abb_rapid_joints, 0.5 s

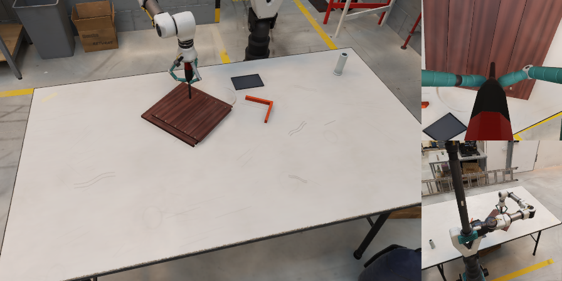R joints 118 93 -114 102 -90 89 -11, 405 -495 885, 0 3 -100, -94 -35 -1, 18, tips 0 -15 166, 13 9 166, -14 8 166. Torso joints 301. Base. Camera 1486 -702 1783, -63 18 -76, 26 96 1
MoveAbsJ [118.0,92.9,-114.2,101.9,-90.1,89.4,-11.2], vmax, fine, tool0;
g_MoveTo 17.9;
Set_thumb [0.0,-14.8,166.3];
Set_index [12.6,8.8,166.1];
Set_middle [-13.6,8.1,166.5];
Set_torso [301.0];
Set_base [0.0,0.0,0.0];

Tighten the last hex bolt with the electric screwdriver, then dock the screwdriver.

MoveAbsJ [114.9,90.2,-112.0,83.1,-89.0,88.3,-36.2], vmax, fine, tool0;
g_MoveTo 3.4;
Set_thumb [0.0,-4.1,160.8];
Set_index [-1.4,0.8,157.1];
Set_middle [2.3,-1.1,156.3];
